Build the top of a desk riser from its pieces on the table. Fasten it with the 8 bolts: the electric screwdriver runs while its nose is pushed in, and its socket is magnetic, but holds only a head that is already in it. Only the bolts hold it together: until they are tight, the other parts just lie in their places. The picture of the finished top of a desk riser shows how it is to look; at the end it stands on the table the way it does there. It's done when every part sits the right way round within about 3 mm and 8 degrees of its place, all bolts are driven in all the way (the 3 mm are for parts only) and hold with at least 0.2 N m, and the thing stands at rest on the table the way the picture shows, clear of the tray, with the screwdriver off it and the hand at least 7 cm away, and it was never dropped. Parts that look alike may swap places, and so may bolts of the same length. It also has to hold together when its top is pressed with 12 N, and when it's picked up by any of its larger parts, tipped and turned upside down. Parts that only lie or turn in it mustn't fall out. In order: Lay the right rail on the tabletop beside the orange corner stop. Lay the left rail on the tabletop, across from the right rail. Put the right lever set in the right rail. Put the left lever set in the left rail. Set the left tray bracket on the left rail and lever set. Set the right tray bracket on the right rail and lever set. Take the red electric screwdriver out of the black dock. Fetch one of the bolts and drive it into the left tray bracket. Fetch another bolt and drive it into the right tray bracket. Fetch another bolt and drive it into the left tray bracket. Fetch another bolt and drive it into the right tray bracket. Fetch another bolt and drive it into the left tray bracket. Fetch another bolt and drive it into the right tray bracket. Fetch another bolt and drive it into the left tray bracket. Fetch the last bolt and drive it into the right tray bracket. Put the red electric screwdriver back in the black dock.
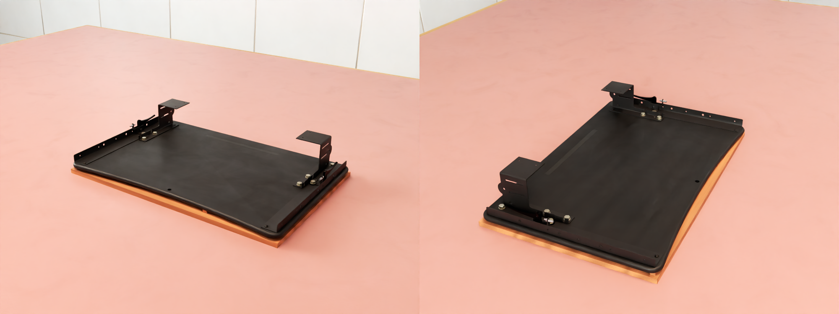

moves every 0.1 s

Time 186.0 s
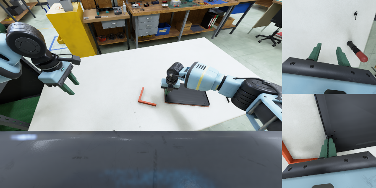C556 R547642348500600500599500490002e600567294 L424587317501600500500500400047e366542266 E500556

R500501500
R500502500
hold
R501502501
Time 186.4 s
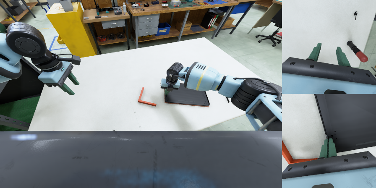C556 R547642348500600500599500490002e599567295 L424587317501600500500500400047e366542266 E500556

hold
R499501500
R500500500
R501500500
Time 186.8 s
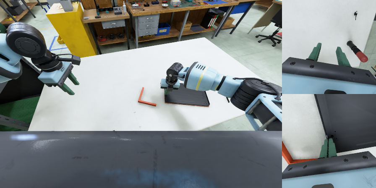C556 R547642348500600500599500490002e599567294 L424587317501600500500500400047e366542266 E500556

hold
hold
hold
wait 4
R500500501500500500515
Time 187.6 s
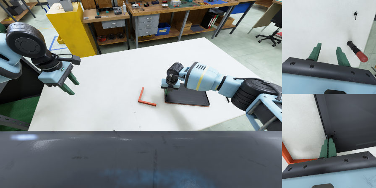C556 R547642348500600500599500490002e600567294 L424587317501600500500500400047e366542266 E500556

R500500501500500500504
hold
R500499500500500500497
hold
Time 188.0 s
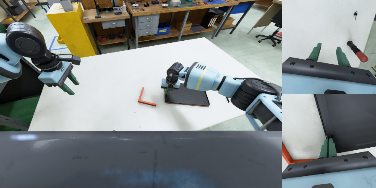C556 R547642348500600500599500490003e599567294 L424587317501600500500500400047e366542266 E500556

hold
R500500500500500500504
hold
hold
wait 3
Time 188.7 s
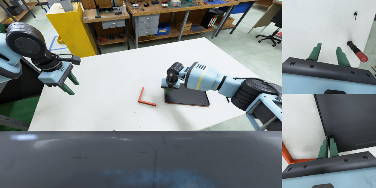C556 R548642348500600500599500489008e599567294 L424587317501600500500500400047e366542266 E500556

R499498500500500500503
R499496499
R500493499500500500507e503494501
R500490500
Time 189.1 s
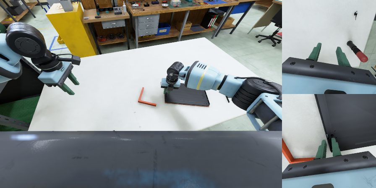C556 R547640348500600500599500489018e600566295 L424587317501600500500500400047e366542266 E500556

R499486500500500500514
R499481500
R500477501500500500511
R501478500
